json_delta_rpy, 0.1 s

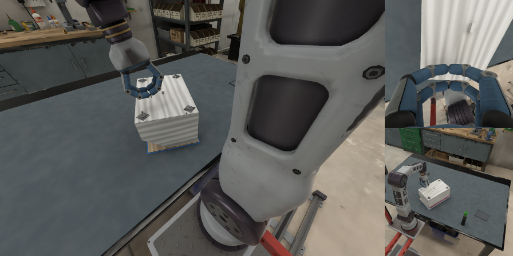R 680 1 217, -15 -17 -97, -20 -96 20, 0, tips 19 -7 130, 18 7 130, -18 8 131, -18 -9 131. Base. Camera 311 138 441, 53 -45 -72, -65 -76 0

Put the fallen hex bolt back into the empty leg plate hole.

{"arm": {"position": {"x": -0.2, "y": 4.0, "z": 0.1}, "rotation": {"roll": 0.0, "pitch": 2.3, "yaw": 6.5}}}
